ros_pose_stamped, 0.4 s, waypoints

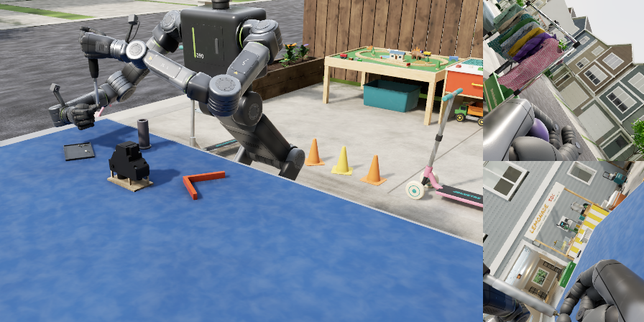R 475 -116 943, -59 77 24, 80 61 1, 0, tips 18 41 106, 19 54 107, 7 43 69, -10 41 62, -21 40 56. L 460 -183 1171, -24 -97 10, -96 23 -13, 0, tips 36 -63 103, 20 -36 69, 5 -35 69, -9 -31 65, -22 -31 60. Base. Camera 1397 1328 1423, -69 -62 -38, -66 75 0
right_pose: {position: {x: 0.4752, y: -0.1156, z: 0.9429}, orientation: {x: -0.271, y: -0.552, z: -0.351, w: 0.706}}
right_gripper: {position: 0.0000}
right_thumb: {thumb_x: 0.0179, thumb_y: 0.0408, thumb_z: 0.1057}
right_index: {index_x: 0.0189, index_y: 0.0540, index_z: 0.1070}
right_middle: {middle_x: 0.0067, middle_y: 0.0434, middle_z: 0.0694}
right_ring: {ring_x: -0.0098, ring_y: 0.0410, ring_z: 0.0619}
right_little: {little_x: -0.0209, little_y: 0.0396, little_z: 0.0558}
left_pose: {position: {x: 0.4600, y: -0.1826, z: 1.1709}, orientation: {x: 0.378, y: -0.556, z: 0.492, w: 0.553}}
left_gripper: {position: 0.0000}
left_thumb: {thumb_x: 0.0356, thumb_y: -0.0634, thumb_z: 0.1029}
left_index: {index_x: 0.0196, index_y: -0.0361, index_z: 0.0693}
left_middle: {middle_x: 0.0054, middle_y: -0.0346, middle_z: 0.0691}
left_ring: {ring_x: -0.0091, ring_y: -0.0310, ring_z: 0.0647}
left_little: {little_x: -0.0219, little_y: -0.0315, little_z: 0.0599}
base: {forward: 0.0000, left: 0.0000, turn_left: 0.000}

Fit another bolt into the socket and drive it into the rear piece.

right_pose: {position: {x: 0.4751, y: -0.1166, z: 0.9451}, orientation: {x: -0.271, y: -0.552, z: -0.350, w: 0.707}}
right_gripper: {position: 0.0001}
right_thumb: {thumb_x: 0.0179, thumb_y: 0.0414, thumb_z: 0.1052}
right_index: {index_x: 0.0191, index_y: 0.0528, index_z: 0.1058}
right_middle: {middle_x: 0.0067, middle_y: 0.0435, middle_z: 0.0692}
right_ring: {ring_x: -0.0099, ring_y: 0.0411, ring_z: 0.0621}
right_little: {little_x: -0.0206, little_y: 0.0396, little_z: 0.0557}
left_pose: {position: {x: 0.4597, y: -0.1828, z: 1.1714}, orientation: {x: 0.379, y: -0.558, z: 0.490, w: 0.551}}
left_thumb: {thumb_x: 0.0348, thumb_y: -0.0656, thumb_z: 0.1023}
left_index: {index_x: 0.0214, index_y: -0.0458, index_z: 0.0548}
left_middle: {middle_x: 0.0055, middle_y: -0.0446, middle_z: 0.0601}
left_ring: {ring_x: -0.0103, ring_y: -0.0419, ring_z: 0.0556}
left_little: {little_x: -0.0218, little_y: -0.0395, little_z: 0.0489}
base: {forward: 0.0000, left: 0.0001, turn_left: 0.000}
